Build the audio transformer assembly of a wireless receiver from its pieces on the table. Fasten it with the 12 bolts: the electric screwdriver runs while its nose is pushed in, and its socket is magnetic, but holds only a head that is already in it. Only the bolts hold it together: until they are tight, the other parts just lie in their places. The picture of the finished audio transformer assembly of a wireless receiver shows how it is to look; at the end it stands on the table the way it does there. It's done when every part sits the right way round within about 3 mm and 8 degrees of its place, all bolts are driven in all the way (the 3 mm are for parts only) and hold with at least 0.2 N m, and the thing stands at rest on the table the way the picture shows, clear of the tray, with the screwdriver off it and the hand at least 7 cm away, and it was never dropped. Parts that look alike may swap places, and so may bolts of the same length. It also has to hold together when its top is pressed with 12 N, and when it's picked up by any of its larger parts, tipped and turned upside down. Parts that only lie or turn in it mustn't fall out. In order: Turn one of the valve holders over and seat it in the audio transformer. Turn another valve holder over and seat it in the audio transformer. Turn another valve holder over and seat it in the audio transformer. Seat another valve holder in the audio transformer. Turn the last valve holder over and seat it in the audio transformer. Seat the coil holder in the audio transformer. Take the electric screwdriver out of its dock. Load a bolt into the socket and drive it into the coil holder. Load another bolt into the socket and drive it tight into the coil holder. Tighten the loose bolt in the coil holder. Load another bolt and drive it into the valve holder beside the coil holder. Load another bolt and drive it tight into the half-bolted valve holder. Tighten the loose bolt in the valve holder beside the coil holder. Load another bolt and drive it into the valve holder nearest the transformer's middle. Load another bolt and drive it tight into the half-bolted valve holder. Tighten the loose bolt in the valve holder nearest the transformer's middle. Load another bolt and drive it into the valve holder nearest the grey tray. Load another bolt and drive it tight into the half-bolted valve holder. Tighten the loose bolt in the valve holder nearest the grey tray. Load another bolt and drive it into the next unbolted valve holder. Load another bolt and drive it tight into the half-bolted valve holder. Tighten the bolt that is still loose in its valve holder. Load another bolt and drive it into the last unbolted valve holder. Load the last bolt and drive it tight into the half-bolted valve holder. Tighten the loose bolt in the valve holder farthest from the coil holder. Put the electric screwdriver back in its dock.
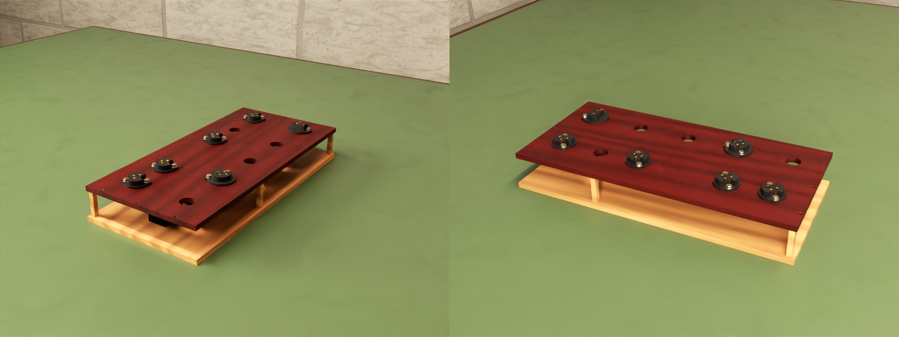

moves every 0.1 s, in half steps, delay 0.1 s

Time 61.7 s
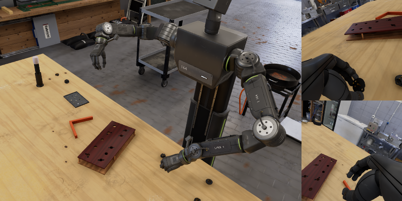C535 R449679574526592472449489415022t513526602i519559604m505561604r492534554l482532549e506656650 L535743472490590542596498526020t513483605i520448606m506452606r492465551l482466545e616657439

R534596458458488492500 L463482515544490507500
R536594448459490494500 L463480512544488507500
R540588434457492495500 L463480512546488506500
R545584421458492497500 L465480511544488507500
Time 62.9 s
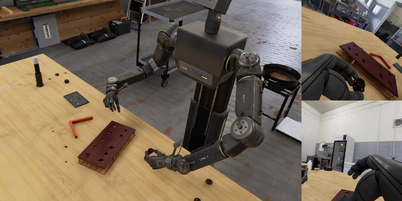C535 R472717534539552424459436435042t513512605i520566606m505567605r492534555l482532550e524696620 L515734481469533589591483537020t513483605i520448606m506452606r492465551l482466545e598662442

R569524393476498501500e533530420 L461486520544490507500
R565520399478498500500e524526429 L461486520544490507500
R557516410480498501500e507516447 L461486520546488506500
R548510423482500500500e494510462 L462486522546488506500
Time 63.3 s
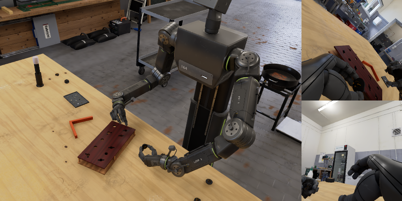C535 R484721515540540418460427445042t513512605i520566606m505567605r492534555l482532550e530702606 L508730484463508593590477537020t513483605i520448606m506452606r492465551l482466545e593667446

R540508437487500502500e487506475 L464484521544488507500
R531504450e486504482 L466484522541488506500
R521502462496500500500 L470486520536490504500
R516498474 L475488517530492505500
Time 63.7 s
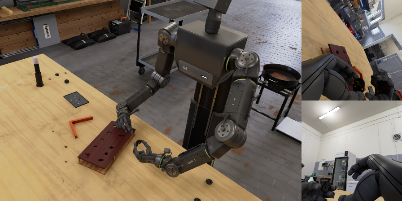C535 R491723503540533415460422451042t513512605i520566606m505567605r492534555l482532550e529704601 L501727487458483589588470536020t513483605i520448606m506452606r492465551l482466545e588674452

R511498483500500500500 L482492514522494504500
L489494510515496503500
hold
hold
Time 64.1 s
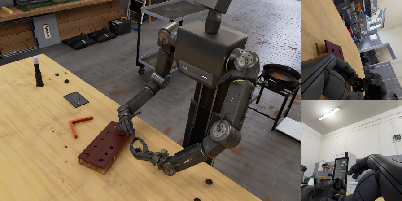C535 R493723499540533414460422452042t513512605i520566606m505567605r492534555l482532550e529704599 L498725489455469584588467535020t513483605i520448606m506452606r492465551l482466545e586678456

hold
R503498501
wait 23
R502498499499500498500
R504496495
R506494490498502496500
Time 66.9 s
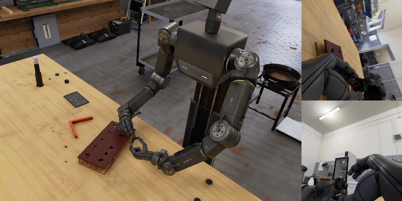C535 R493722499540533415460422451042t513512605i520566606m505567605r492534555l482532550e529704599 L497725490455467583588467535020t513483605i520448606m506452606r492465551l482466545e586678456

R510492484497502495500
R511494483
R512496485496500497500
R511500486
